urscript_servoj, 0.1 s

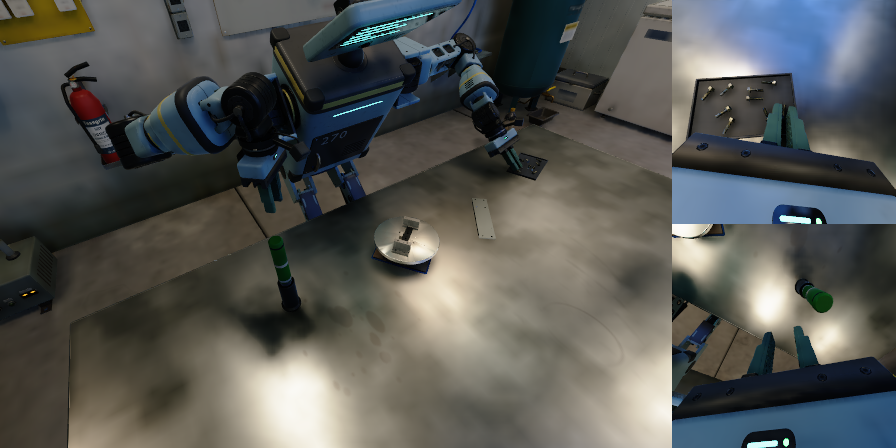R joints 152 72 -93 115 110 -109 0, 413 -370 267, 0 0 -100, 72 -69 0, 28. L joints 116 107 -114 131 -161 38 63, 411 507 21, 72 15 -67, 8 -99 -14, 8. Torso joints 327. Base. Camera 934 -509 674, -65 35 -68, 52 86 -5
servoj([2.6564, 1.2484, -1.6152, 2.0036, 1.9203, -1.9028, 0.0084]) # right
rq_move(190) # right
servoj([2.0209, 1.8732, -1.9964, 2.2880, -2.8022, 0.6557, 1.0920]) # left
rq_move(236) # left
set_torso([0.327])
set_base([0.000, 0.000, 0.0000])

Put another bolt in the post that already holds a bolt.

servoj([2.0174, 1.8769, -1.9849, 2.2923, -2.7892, 0.6585, 1.0820]) # left
rq_move(255) # left
